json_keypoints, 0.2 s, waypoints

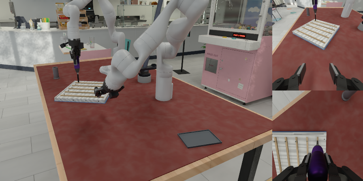R 457 -116 179, 0 0 -100, -55 -83 1, 35. L 434 380 119, 0 -77 -64, -100 0 0, 60. Camera 730 1251 489, -44 -82 -36, -88 47 0
{"right": {"points": [457.8, -115.0, 299.2, 472.8, -92.5, 179.0, 442.1, -138.5, 179.3]}, "left": {"points": [434.0, 471.7, 195.5, 394.0, 379.5, 118.7, 474.4, 379.8, 118.5]}}

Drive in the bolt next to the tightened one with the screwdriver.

{"right": {"points": [457.8, -117.1, 312.4, 463.8, -107.7, 192.5, 452.6, -124.6, 192.3]}, "left": {"points": [434.0, 471.0, 196.5, 393.9, 379.5, 118.8, 474.3, 379.9, 118.5]}}
